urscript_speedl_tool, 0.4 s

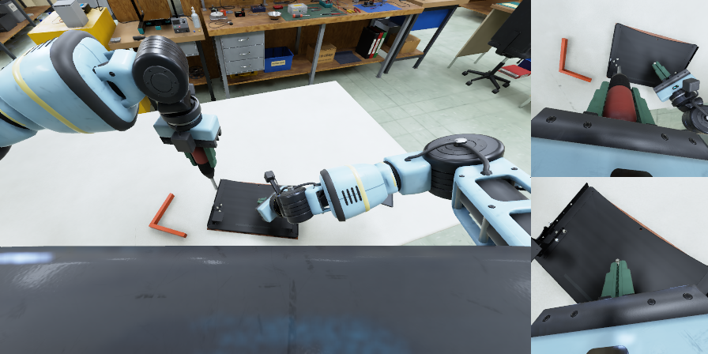R -12 560 271, -42 80 42, 71 0 71, 2. L -151 338 275, 0 100 -1, 99 0 -11, 36. Base. Head 0 56. Camera 1364, 0 83 56, 100 0 0

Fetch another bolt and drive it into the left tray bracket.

speedl(in_tool([0.049, -0.002, -0.084, 0.01, 0.95, 0.00]), a=5) # right
rq_move(255) # right
speedl(in_tool([0.026, 0.173, -0.049, 0.00, 0.00, 0.00]), a=5) # left
rq_move(255) # left
set_base([0.000, 0.000, 0.000])
set_head([0.00, 0.00])
